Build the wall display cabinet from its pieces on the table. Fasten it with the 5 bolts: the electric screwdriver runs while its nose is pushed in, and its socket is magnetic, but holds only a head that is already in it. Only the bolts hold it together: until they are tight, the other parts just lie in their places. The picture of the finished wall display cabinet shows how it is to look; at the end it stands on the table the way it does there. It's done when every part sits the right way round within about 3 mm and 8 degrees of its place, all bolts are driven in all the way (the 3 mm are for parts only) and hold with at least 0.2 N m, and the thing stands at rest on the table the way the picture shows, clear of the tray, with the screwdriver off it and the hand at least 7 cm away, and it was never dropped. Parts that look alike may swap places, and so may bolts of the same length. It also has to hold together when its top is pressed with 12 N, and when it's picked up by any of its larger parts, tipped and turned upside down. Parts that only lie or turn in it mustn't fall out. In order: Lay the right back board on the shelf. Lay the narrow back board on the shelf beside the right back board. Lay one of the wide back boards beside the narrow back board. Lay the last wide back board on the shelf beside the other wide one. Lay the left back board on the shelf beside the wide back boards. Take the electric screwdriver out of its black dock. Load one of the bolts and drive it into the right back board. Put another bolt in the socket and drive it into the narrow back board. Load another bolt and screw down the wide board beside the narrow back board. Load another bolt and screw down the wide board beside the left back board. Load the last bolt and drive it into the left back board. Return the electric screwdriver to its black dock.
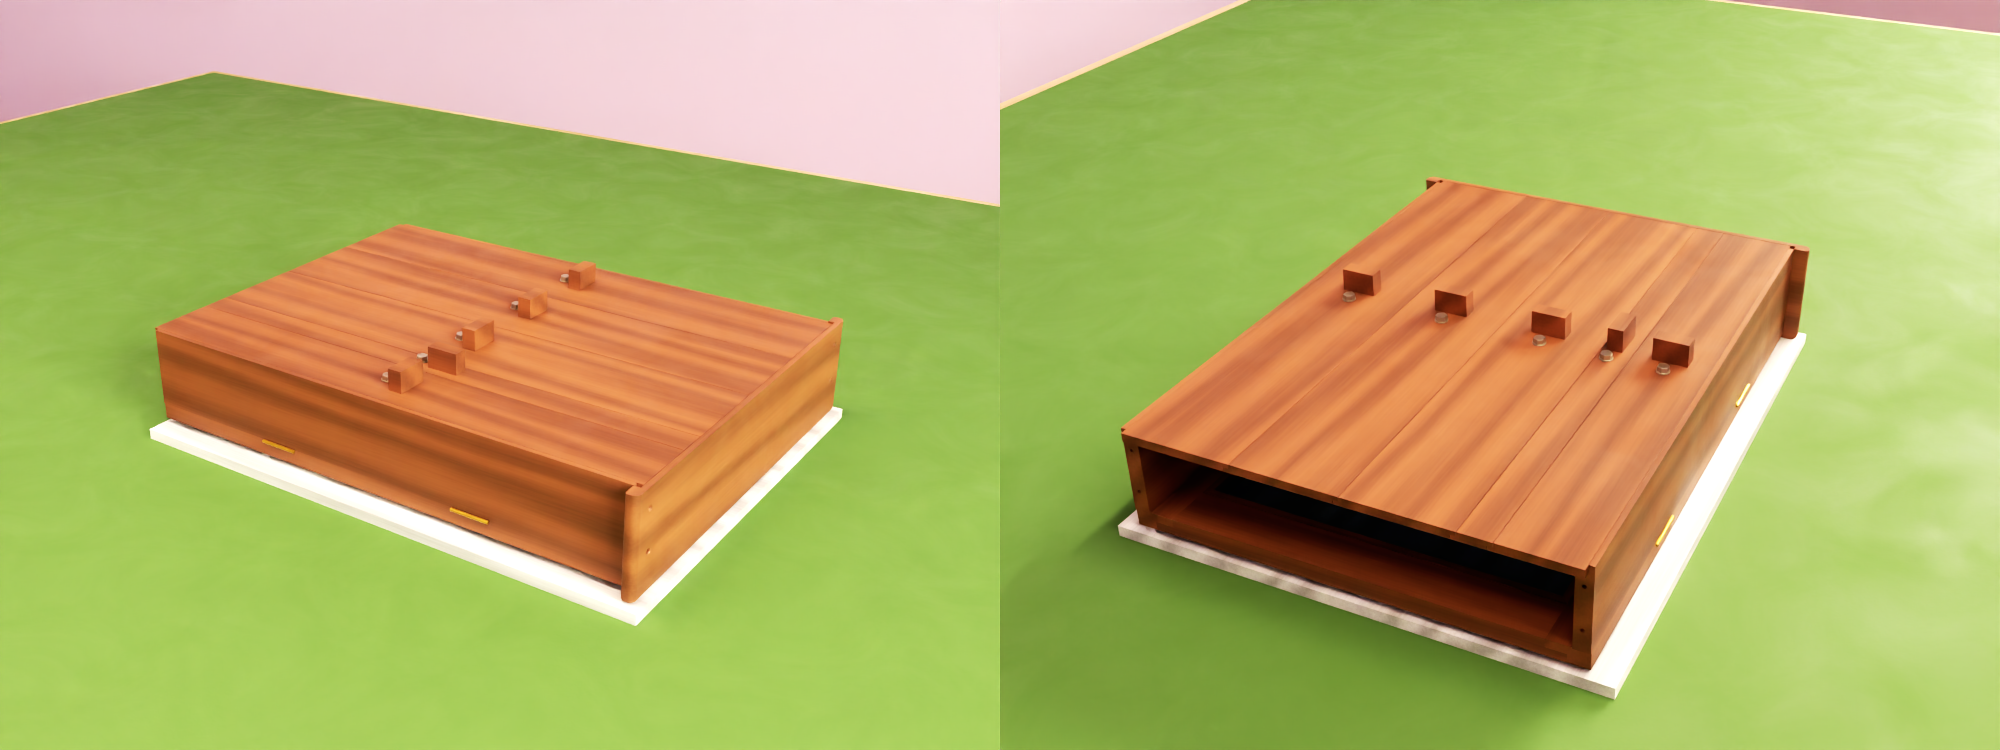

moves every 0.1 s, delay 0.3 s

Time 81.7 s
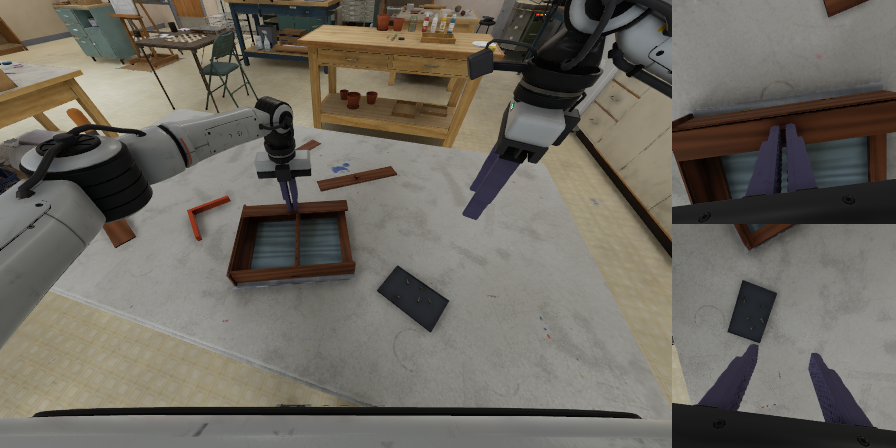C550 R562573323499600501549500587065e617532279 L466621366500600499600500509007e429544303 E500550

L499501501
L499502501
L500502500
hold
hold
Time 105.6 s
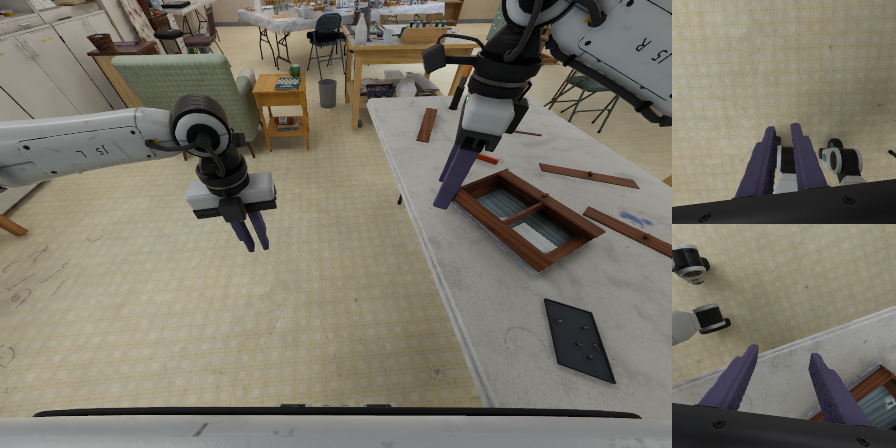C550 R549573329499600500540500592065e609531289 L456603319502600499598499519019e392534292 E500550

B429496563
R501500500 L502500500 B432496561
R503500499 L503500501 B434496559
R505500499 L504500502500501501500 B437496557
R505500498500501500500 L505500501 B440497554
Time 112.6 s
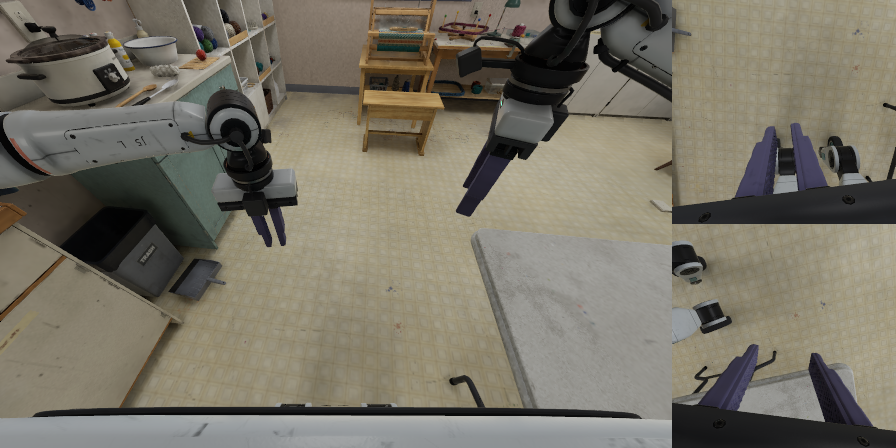C550 R559573325499600501547499588065e615531285 L465603323501600499599499511019e398533296 E500550

B432499513
B435500513
R501500500 L501500501 B438500512
R501500500 L501500501 B442499511
R502500499 L502500500 B445499510
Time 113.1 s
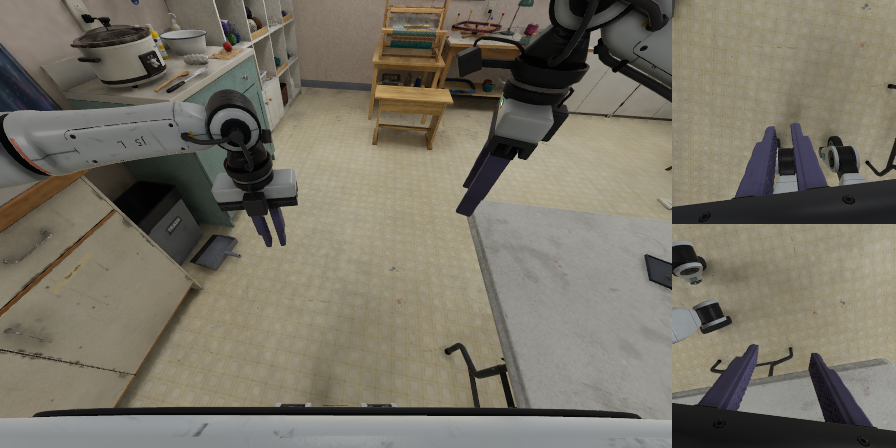C550 R559573325499600501547499588065e615531284 L465603323501600499599499511019e398533296 E500550

R502500500499501500500 L502500500 B450500510
R501500500 L501500501 B454500509
R501501500 L501501502500501500500 B459500508
R503501499 L503500501 B465500507
R503500499 L503500500 B471499506
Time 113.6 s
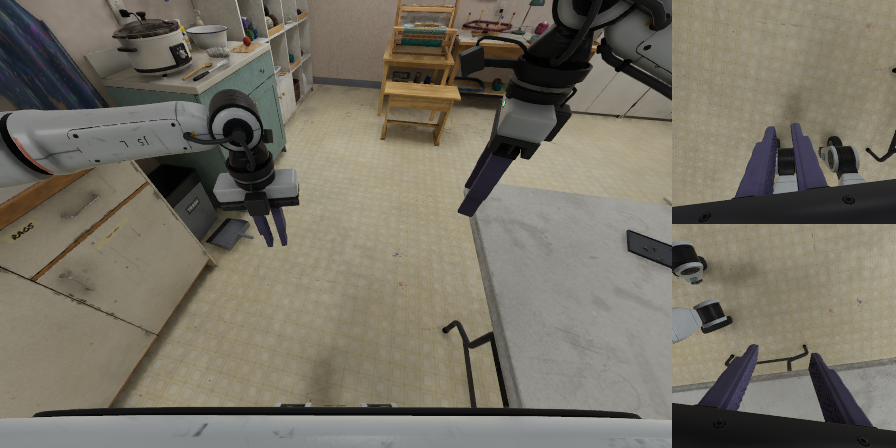C550 R560573325499600500548500588065e615531283 L466603323501600499599499511019e399533295 E500550

R502500500500501500500 L502501501 B476499504
R503501500 L502501501 B482500503
R502500499 L502500501500501500500 B488501502
hold
B496500505
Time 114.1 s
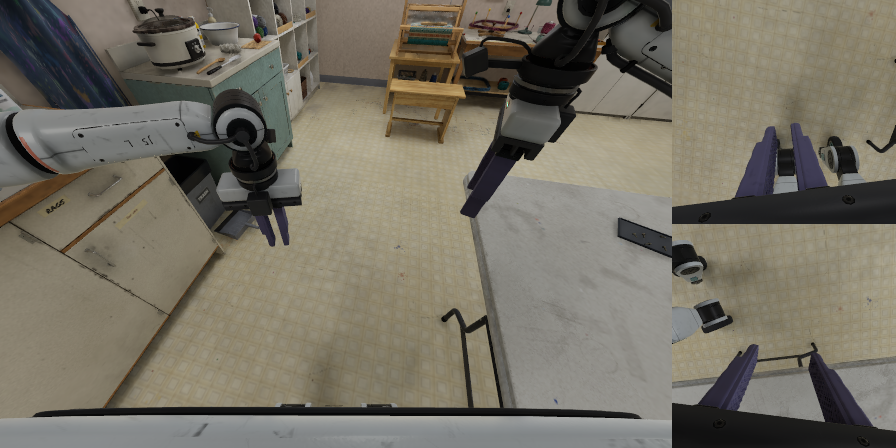C550 R561573324499600500548500587065e615531281 L467603323501600499599499510019e399533294 E500550

R497501503 L497500500500499500500 B490499517
R489500506500497500500 L489500496500497500500 B481499531
R480498508501495500500 L480499493500495500500 B473499545
R475499510500494500500 L476500492500494500500 B466499556
R476500510500494500500 L478500492500495500500 B461498565
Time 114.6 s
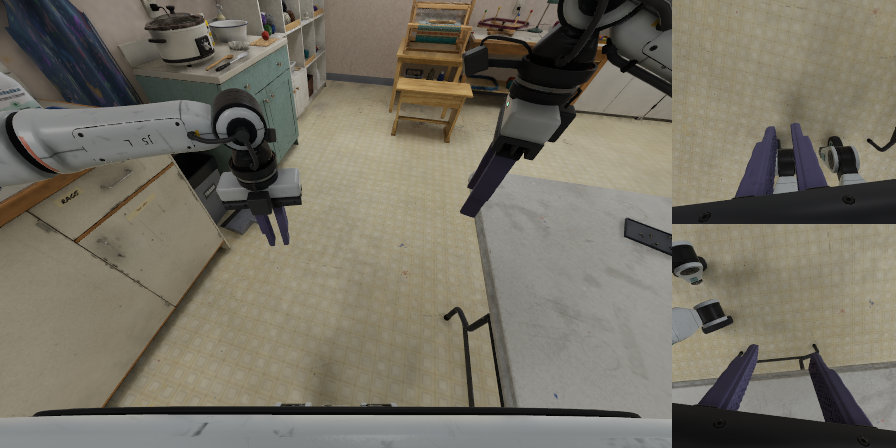C550 R560573324499600500548500588065e616531279 L466603323501600499599499510019e400533294 E500550

R480500507501496500500 L482499493500496500500 B458497570
R486499505501497500500 L487499494500497500500 B457497572
R492500504 L492500496500498500500 B458497571
R498500502 L498500499 B460497568
R504500499 L504500502 B465498561
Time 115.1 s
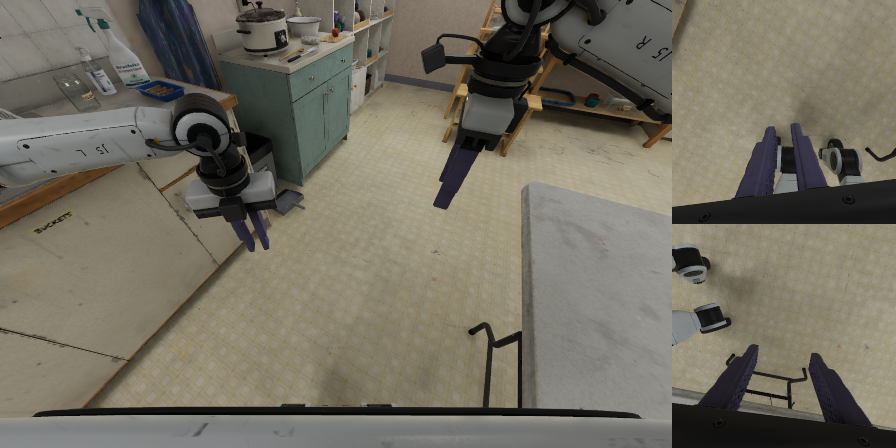C550 R549573329499600500539500592065e609530287 L456603319501600499598499519019e392534291 E500550

R510500496500502501500 L509500504500502501500 B471499550
R516501495500504501500 L514500506500504501500 B478499538
R521502493500505500500 L519500507499505500500 B486499524
R524501490500505500500 L523500508499505500500 B494500510
R524500489500506500500 L523501508500505500500
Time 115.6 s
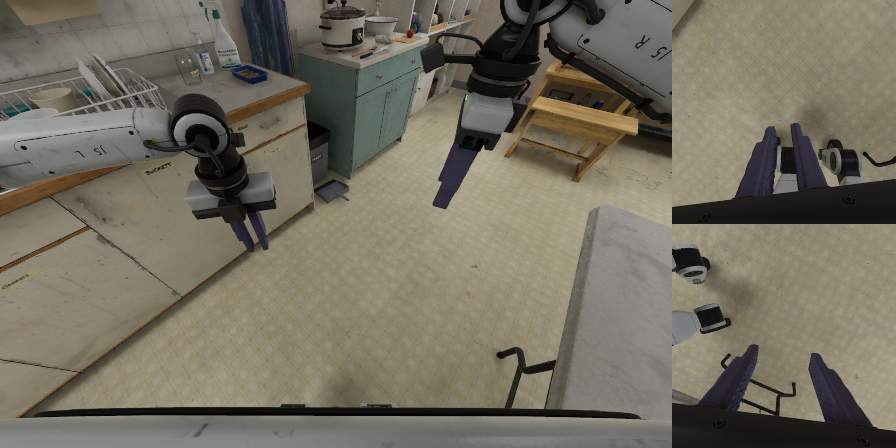C550 R550573329499600500540500592065e608530288 L457603320501600499598499519019e391534289 E500550

R519500491500505500500 L519501506500505500500
R511500494 L511500503500503500500
R505500497499501500500 L504500501
R502500498 L501500501501501500500
hold
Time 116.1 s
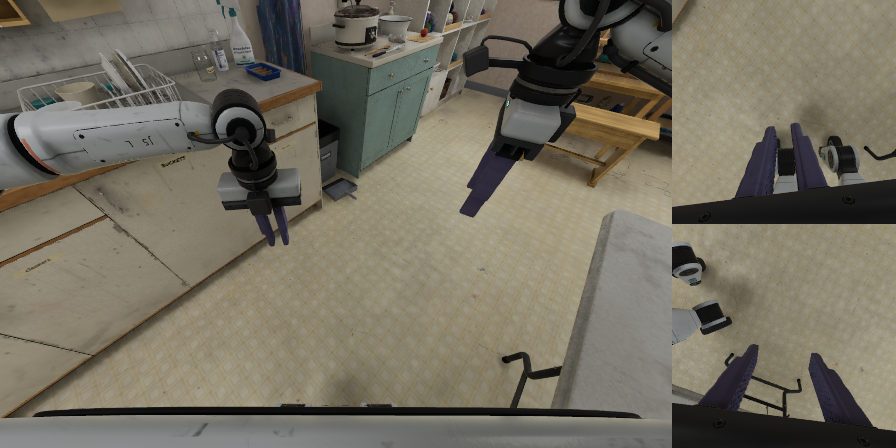C550 R561573324499600501549499587065e615531280 L467603323501600498600499509019e399534292 E500550

L501500500500500500500
hold
L500500500
L500500500
hold
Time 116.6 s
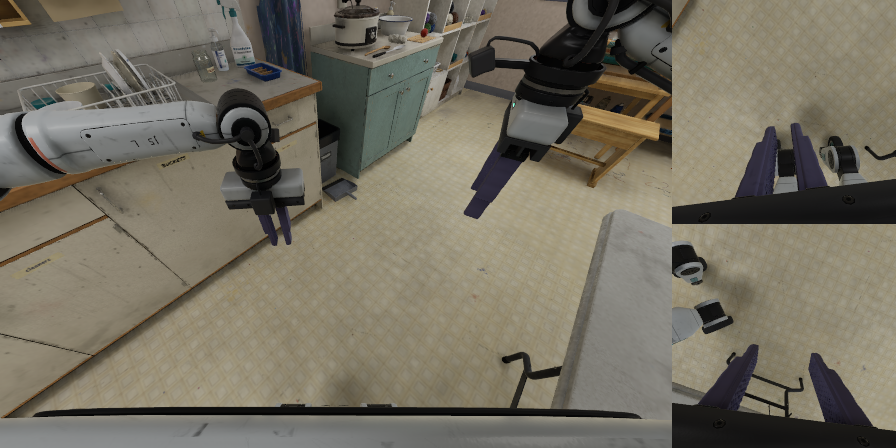C550 R562573323499600500549500587065e617531279 L468603323501600499600499509019e400534293 E500550

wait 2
B499500501
R498500501 L498500500 B495500505
R495500502500499500500 L495500498500499500500 B488500512
R491499504500497500500 L491500496500498500500 B480500521
R488499505500497500500 L488499496500497500500 B472499528
R486499506500497500500 L487499496500496500500 B466499535
R487500505501497500500 L488499495500497500500 B460498541
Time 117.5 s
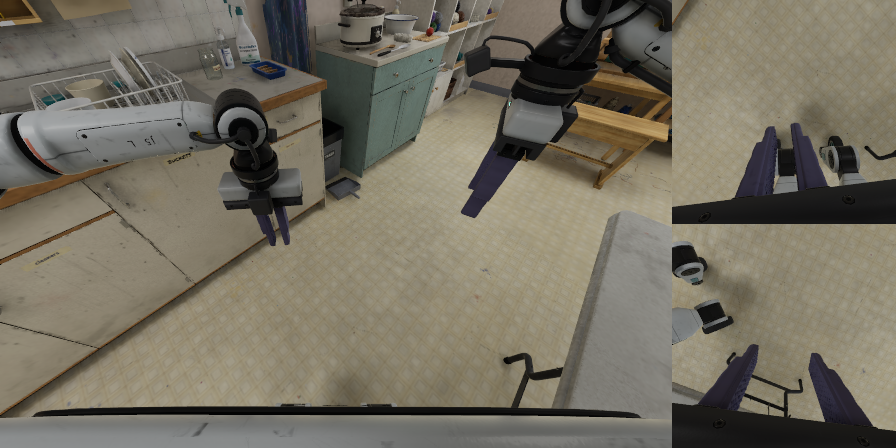C550 R561573324499600500548500588065e616531280 L467603323501600498600499510019e400534294 E500550

R487500505501497500500 L488500496500497500500 B454498547
R488499505501497500500 L488500496500497500500 B448498552
R488499505500497500500 L488499495500497500500 B443497558
R489499504500498500500 L490499495500498500500 B439496562
R491500503501498500500 L492500496500498500500 B436496566
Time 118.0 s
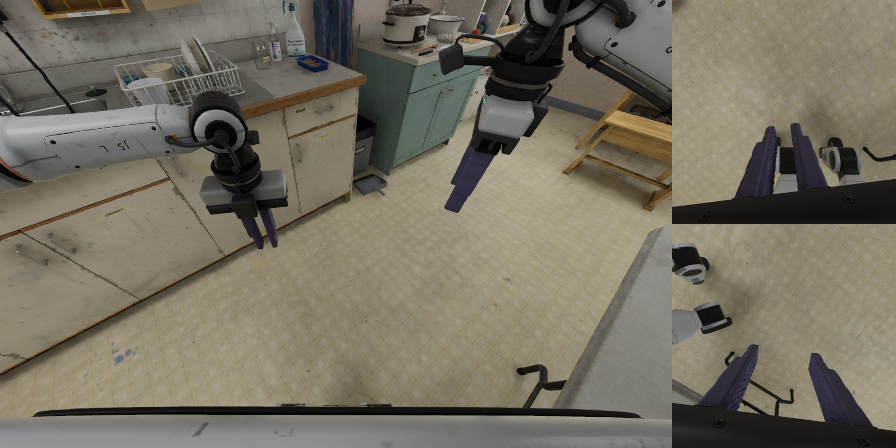C550 R554573327499600500543500590065e612531285 L460603321501600498599499516019e396534294 E500550

R492500503501498500500 L493500497 B433496568
R493500503 L493500498500498501500 B431496571
R495500502500499500500 L495500498 B430495572
R496500501 L497499498500499500500 B429495573
R498500501501499501500 L498499499 B429495573
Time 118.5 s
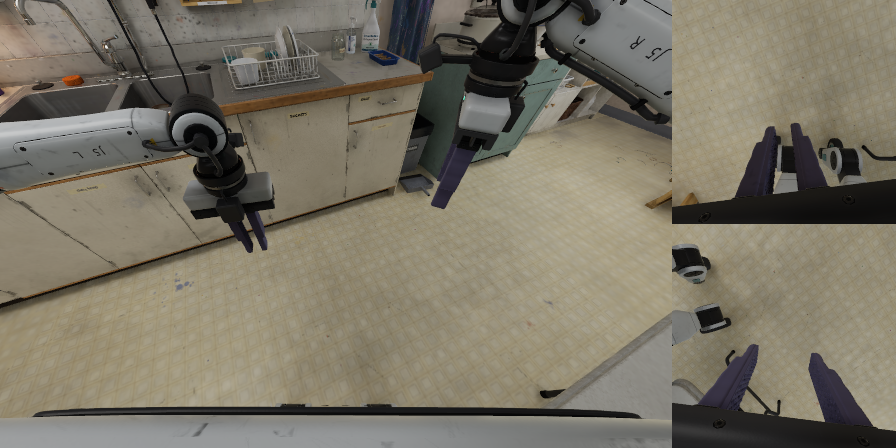C550 R549573330499600500539500592065e608530289 L455603319501600498598499520019e391534292 E500550

B430495572
R501500499500500500500 L501500500 B432495570
R503500499 L503500501 B434496568
R504500499500501500500 L504501502500501501500 B437497565
R506500498 L505500502 B441497561
